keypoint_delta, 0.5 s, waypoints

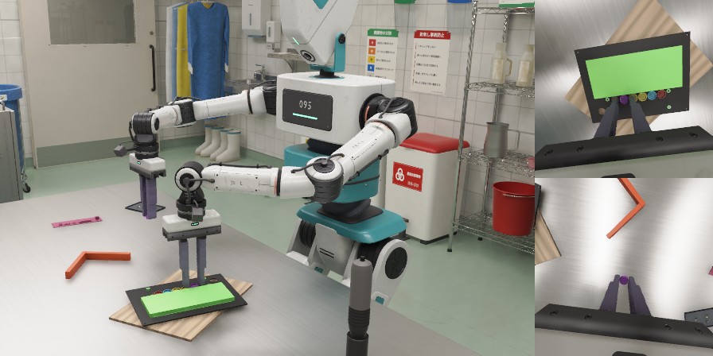R -329 541 1558, 0 100 0, -63 0 78, 20. L -169 610 1268, 0 100 0, -91 0 -43, 26. Base. Camera 1400, 0 27 96, 100 -1 0

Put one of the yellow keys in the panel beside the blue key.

R500500500496500505504500495 L501494499 B500500500
